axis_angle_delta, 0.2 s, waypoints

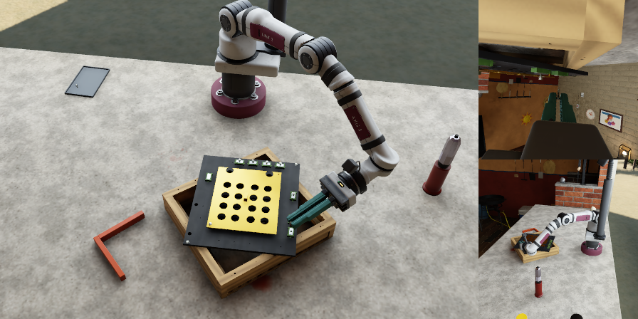R 516 202 114, 60 -75 -28, 78 62 0, 6. Camera 1135 170 966, -67 -10 -73, -15 99 0

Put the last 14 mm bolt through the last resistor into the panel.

position: -0.2 0.7 -1.3; rotation: -0.07 -0.48 0.88 1.2; gripper: 0.0
